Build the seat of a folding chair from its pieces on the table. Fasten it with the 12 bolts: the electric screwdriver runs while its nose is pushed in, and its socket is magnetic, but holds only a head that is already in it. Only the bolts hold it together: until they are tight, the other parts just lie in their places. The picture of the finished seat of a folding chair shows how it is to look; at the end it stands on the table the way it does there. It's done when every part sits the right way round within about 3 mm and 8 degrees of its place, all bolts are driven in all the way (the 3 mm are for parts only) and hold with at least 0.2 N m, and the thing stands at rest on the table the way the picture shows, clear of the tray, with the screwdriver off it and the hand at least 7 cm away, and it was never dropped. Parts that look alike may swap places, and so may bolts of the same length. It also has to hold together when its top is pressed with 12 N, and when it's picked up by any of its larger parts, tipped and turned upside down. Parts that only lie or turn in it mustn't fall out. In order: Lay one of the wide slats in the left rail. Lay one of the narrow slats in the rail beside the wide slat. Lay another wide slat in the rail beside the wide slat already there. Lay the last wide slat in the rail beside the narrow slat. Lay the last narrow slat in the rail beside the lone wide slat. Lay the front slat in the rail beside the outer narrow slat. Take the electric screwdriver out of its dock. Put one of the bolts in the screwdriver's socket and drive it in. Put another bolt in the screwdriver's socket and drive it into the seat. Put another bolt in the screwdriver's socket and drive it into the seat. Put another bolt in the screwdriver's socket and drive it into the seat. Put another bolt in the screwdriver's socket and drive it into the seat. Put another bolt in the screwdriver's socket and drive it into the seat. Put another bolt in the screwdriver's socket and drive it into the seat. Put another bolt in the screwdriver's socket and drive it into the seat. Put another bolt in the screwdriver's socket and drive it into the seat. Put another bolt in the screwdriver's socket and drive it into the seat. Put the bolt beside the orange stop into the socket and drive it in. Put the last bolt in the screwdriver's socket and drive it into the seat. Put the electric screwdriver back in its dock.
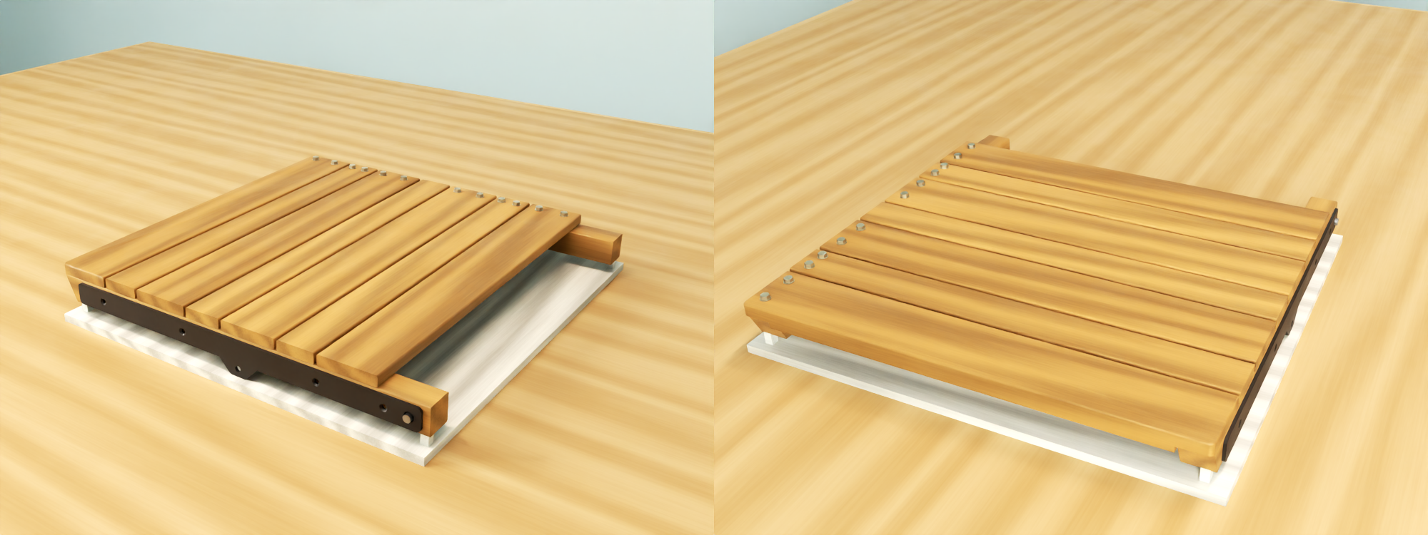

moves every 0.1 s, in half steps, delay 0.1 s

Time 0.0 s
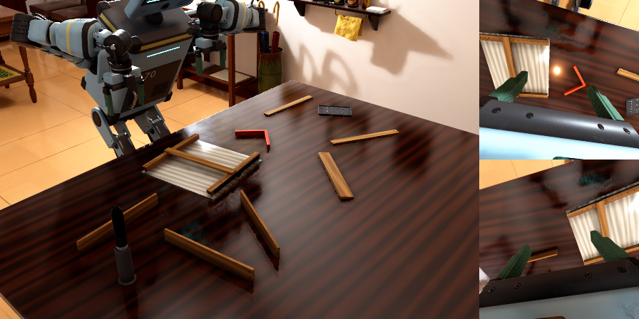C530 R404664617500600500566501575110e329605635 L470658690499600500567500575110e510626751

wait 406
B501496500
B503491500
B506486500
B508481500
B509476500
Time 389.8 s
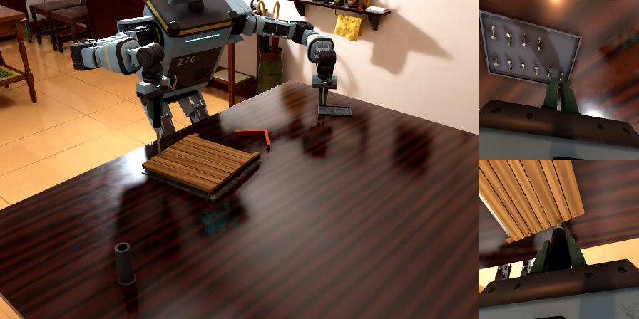C530 R423681640500600499434499425029e357639677 L590726768501600499401501514008e571664843

hold
hold
Re499518498
R499510498
R498508501
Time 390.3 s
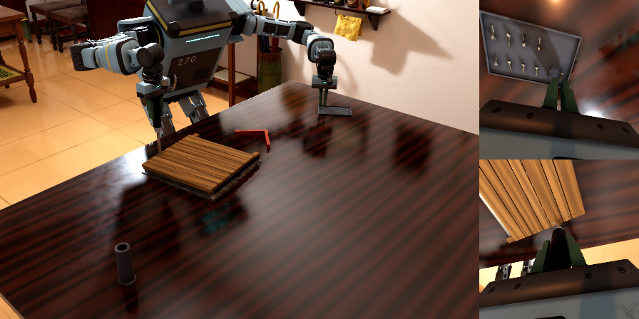C530 R423682640500600500434500425029e357641676 L590726768501600499401501514008e571665843

R498502501
R499500498
R499494498
R497484499
R497472499
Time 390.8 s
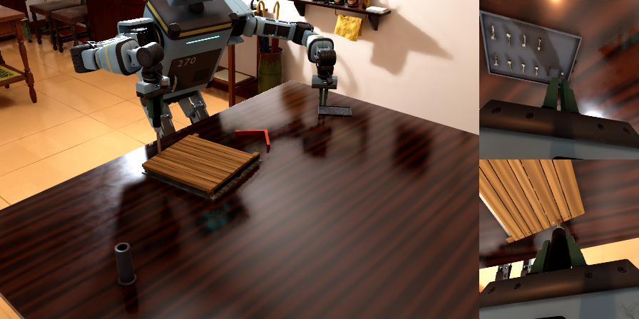C530 R423681640500600500434500425029e357641677 L590726768501600499401501514008e571665843

R498472501
R499476503
R501482502
R500488500
hold
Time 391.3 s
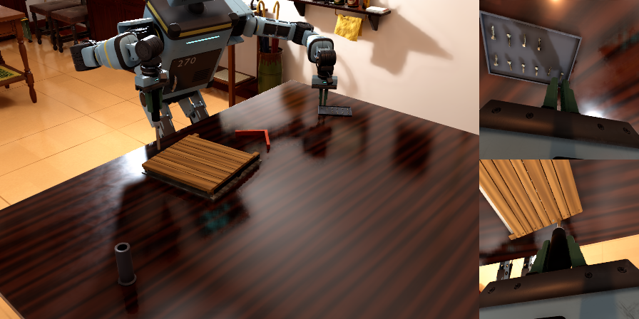C530 R422675640500600499434500425029e358639676 L590726768501600499401501514008e571665843

hold
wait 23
L500502500
L500504500
L499506498
L499508498500502500500
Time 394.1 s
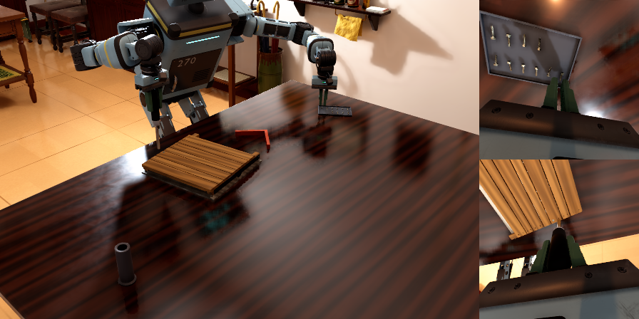C530 R422674640500600499434500425029e358639676 L590726768501600499401501514008e571665843

L499510498
L500510500
L500508500
L500506500
L500506500
